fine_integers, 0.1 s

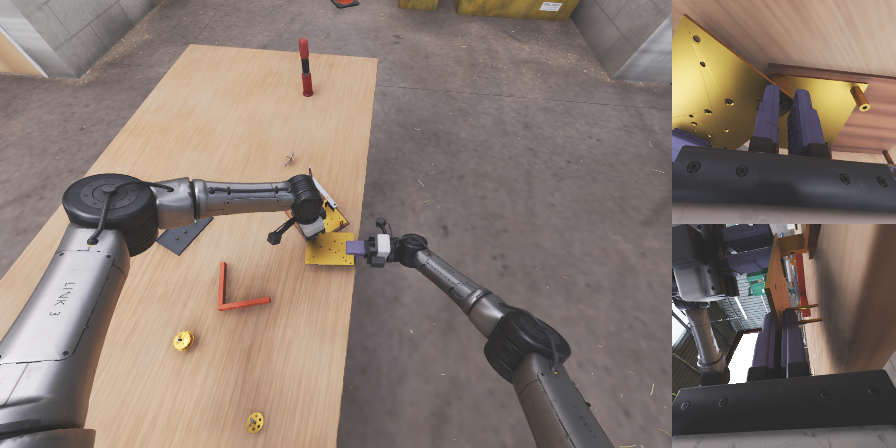R 537 15 40, -11 99 0, 1 0 -100, 3. L 562 133 56, 0 0 -100, 77 64 0, 12. Base. Head 8 60. Camera 226 10 710, 50 7 -87, 14 -99 0
53688,1512,3953,-15659,-958,811,278,56223,13330,5644,-13369,-28412,28,1223,0,0,0,1451,10455

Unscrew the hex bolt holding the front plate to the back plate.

53704,1518,3949,-15687,-943,826,0,56220,13325,5644,-20159,-24069,20,1223,-1,-2,1,1445,10453
